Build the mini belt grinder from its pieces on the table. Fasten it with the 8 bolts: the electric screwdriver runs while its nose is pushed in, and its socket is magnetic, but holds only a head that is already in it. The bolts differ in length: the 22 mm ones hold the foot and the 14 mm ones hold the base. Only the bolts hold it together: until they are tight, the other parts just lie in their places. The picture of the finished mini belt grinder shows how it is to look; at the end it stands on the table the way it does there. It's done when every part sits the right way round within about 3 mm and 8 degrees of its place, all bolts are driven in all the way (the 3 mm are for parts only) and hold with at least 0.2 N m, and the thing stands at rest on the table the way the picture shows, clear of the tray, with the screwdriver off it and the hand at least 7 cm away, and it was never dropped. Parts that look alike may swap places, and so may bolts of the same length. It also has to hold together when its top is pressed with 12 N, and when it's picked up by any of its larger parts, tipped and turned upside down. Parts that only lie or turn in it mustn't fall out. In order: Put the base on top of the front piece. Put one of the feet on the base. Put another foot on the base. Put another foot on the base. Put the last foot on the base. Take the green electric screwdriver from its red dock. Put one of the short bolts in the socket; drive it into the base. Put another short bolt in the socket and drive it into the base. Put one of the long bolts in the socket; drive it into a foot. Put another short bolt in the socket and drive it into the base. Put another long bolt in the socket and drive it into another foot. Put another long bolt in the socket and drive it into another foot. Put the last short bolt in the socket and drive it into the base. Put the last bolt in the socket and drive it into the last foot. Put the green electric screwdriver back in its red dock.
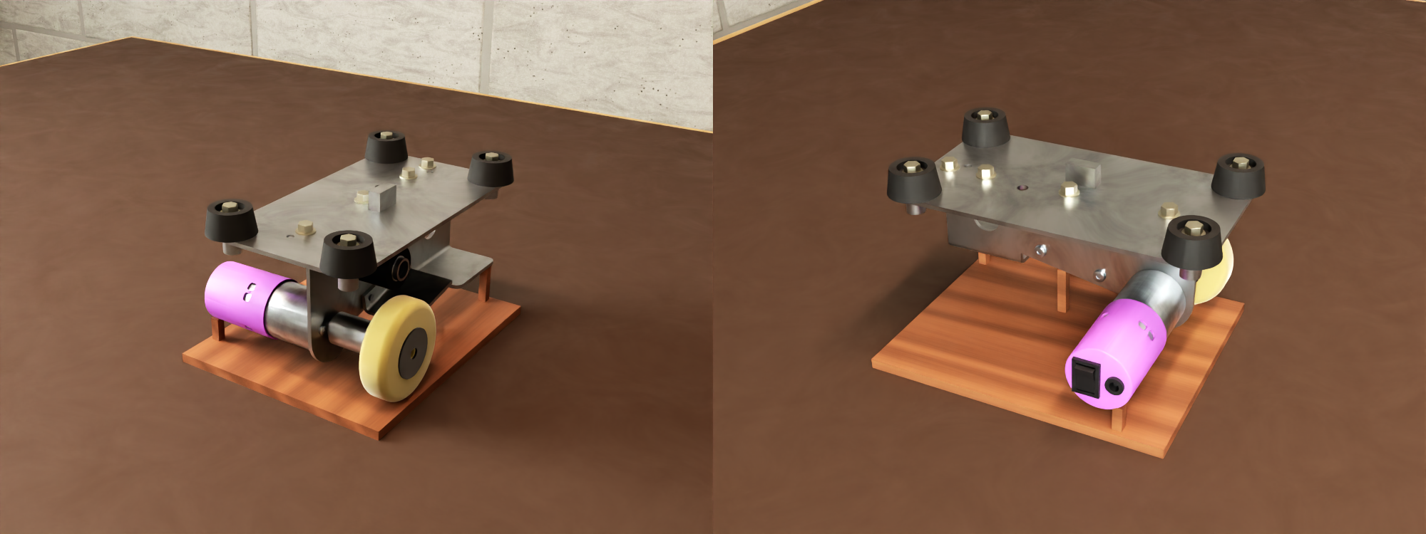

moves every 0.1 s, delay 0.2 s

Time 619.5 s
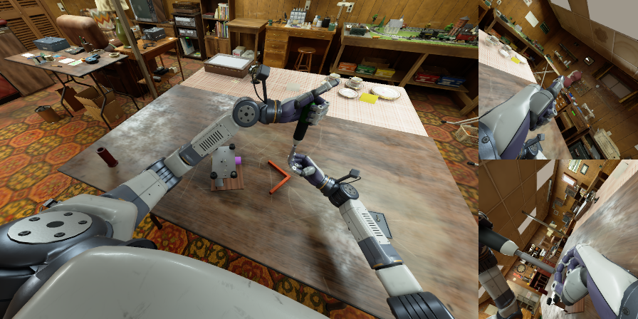C550 R543621351402480501501500600000t519540606i519554607m506545562r490543556l478542551e595624245 L558563340579505439439504421000t565405579i522465563m505468565r489469564l472458573e440609326 E522549

R499503500t501510495
hold
hold
hold
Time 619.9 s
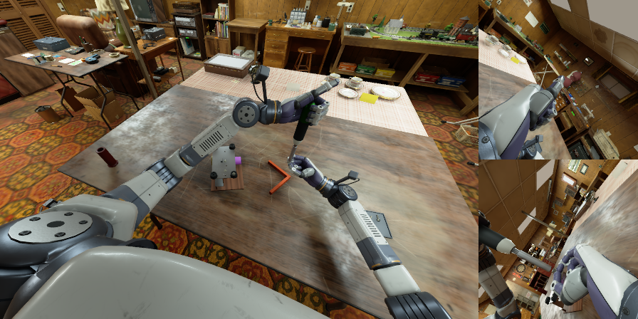C550 R543623351402480501501500600000t520540606i519554607m506545562r490543556l478542551e594625245 L558563340579504439439504421000t565405579i522465563m505468565r489469564l472458573e440609326 E522549

hold
hold
hold
hold
Rt500510495
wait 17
Rt499510494
hold
hold
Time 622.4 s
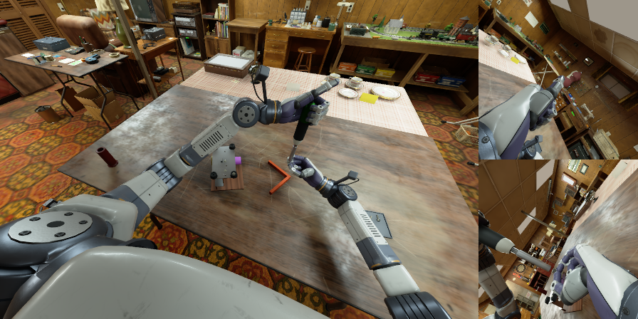C550 R543623351402480501501500600000t520540606i519554607m506545562r490543556l478542551e594625245 L558563340579504439439504421000t565405579i522465563m505468565r489469564l472458573e440609326 E522549

hold
hold
hold
hold
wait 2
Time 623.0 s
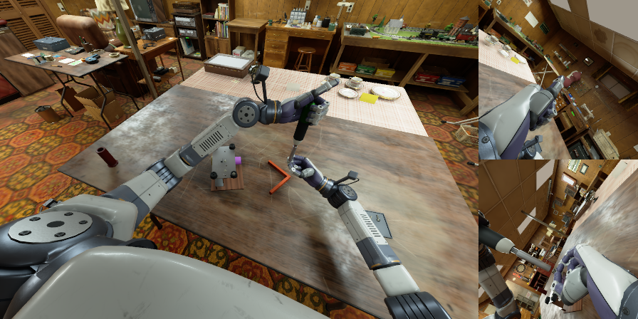C550 R543623351402480501501500600000t519540606i519554607m506545562r490543556l478542551e594625245 L558563340579504439439504421000t565405579i522465563m505468565r489469564l472458573e440609326 E522549

hold
hold
hold
hold
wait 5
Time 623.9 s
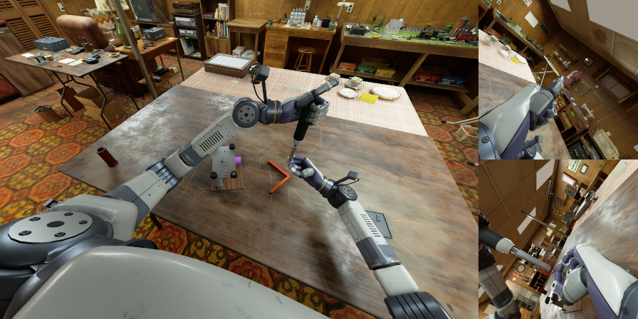C550 R543623351402480501501500600000t519540606i519554607m506545562r490543556l478542551e594625245 L558563340579504439439504421000t565405579i522465563m505468565r489469564l472458573e440609326 E522549

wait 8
R501498499
R502496499t499510494
R502496499499500500500
R500496499497500500500
R500496499494500500500
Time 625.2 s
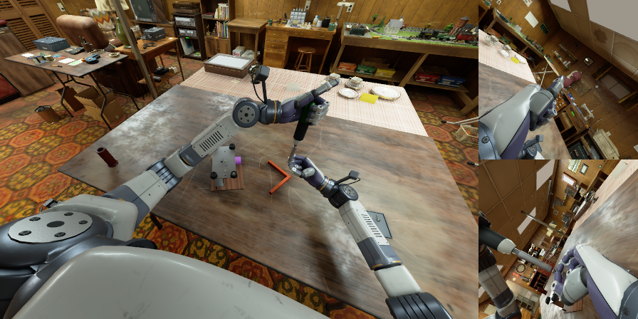C550 R543622350402480501501500600000t519540606i519554607m506545562r490543556l478542551e595625244 L558563340579504439439504421000t565405579i522465563m505468565r489469564l472458573e440609326 E522549

R500495499492500500500
R500495499492500500500e515491497
R500495499492500500500
R500495500492500500500
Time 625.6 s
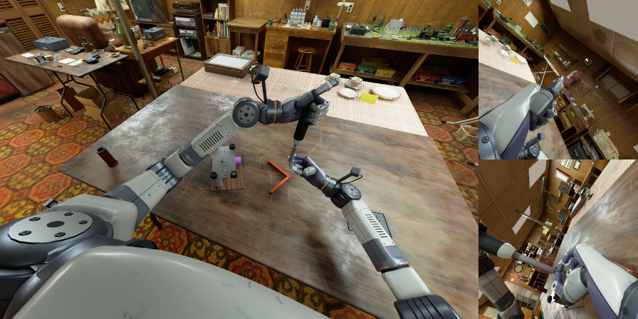C550 R543620350402480503501509600000t518540606i519554607m506545562r490543556l478542551e598623243 L558563340579504439439504421000t565405579i522465563m505468565r489469564l472458573e440609326 E522549

R500495500494500500500
R500496500497500500500
hold
R498498499497500500500
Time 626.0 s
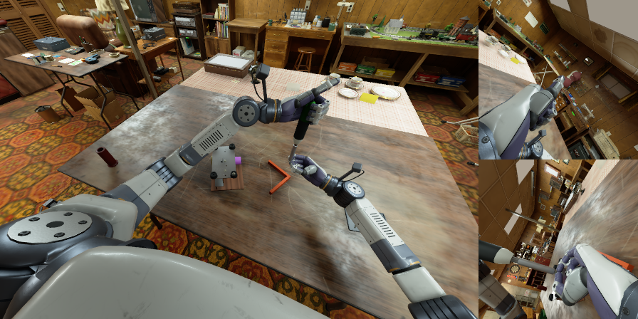C550 R543619350402480505501519598000t517540606i519554607m506545562r490543556l478542551e603619243 L558562340579504439439504421000t565405579i522465563m505468565r489469564l472458573e440608326 E522549

R498498499496500500500
R499498500500500500500
R501498501504500500500t502510494
R501499501506500500500
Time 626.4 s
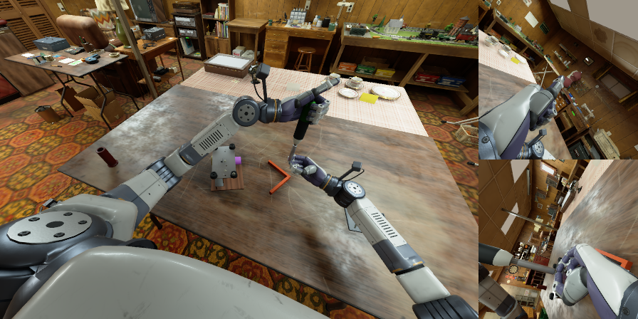C550 R543619350402480505501523597000t517540606i519554607m506545562r490543556l478542551e605618242 L558562340579505439439504421000t565405579i522465563m505468565r489469564l472458573e440608327 E522549

R501499500505500500500
R500499499501500500500
R499499498
R499501499504500500500
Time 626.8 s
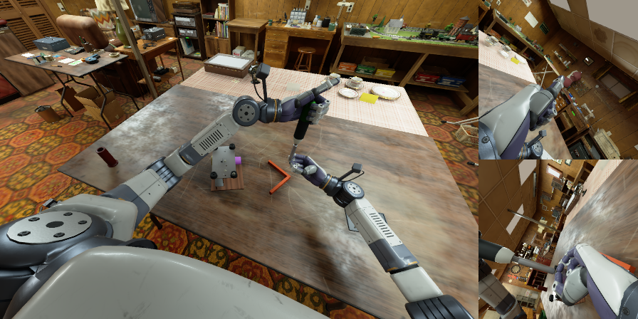C550 R543619350402480504501516599000t517540606i519554607m506545562r490543556l478542551e602620243 L558562340579505439439504421000t565405579i522465563m505468565r489469564l472458573e440608327 E522549

R500502500509500500500
R500502500507500500500
hold
hold
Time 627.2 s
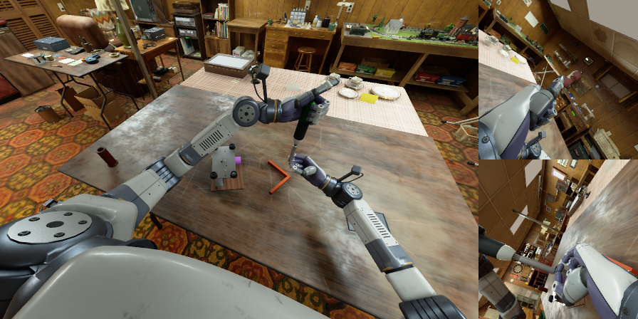C550 R543620350402479503501510600000t517540606i519554607m506545562r490543556l478542551e600622243 L558563340579504439439504421000t565405579i522465563m505468565r489469564l472458573e440608326 E522549

R500499500
hold
hold
hold
hold
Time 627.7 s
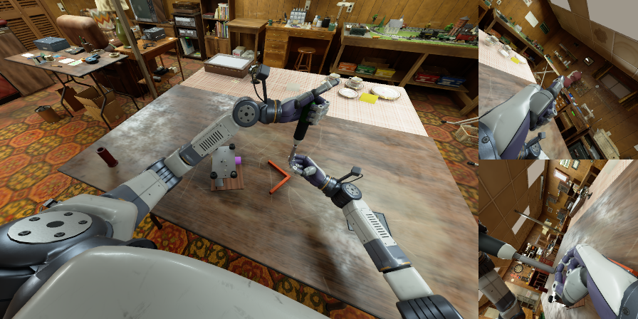C550 R543620350402479502501509600000t517540606i519554607m506545562r490543556l478542551e599623243 L558563340579504439439504421000t565405579i522465563m505468565r489469564l472458573e440609326 E522549

R500500499501500500500
R500502499504500499500
R500505500506500499500
R500507500506500500500
R500507500505500500500
R499504500
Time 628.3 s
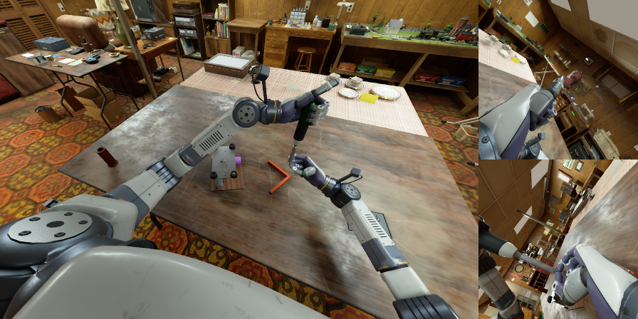C550 R543621350402480501501504600000t517540606i519554607m506545562r490543556l478542551e597624244 L558563340579504439439504421000t565405579i522465563m505468565r489469564l472458573e440609326 E522549

R500502500
hold
hold
hold
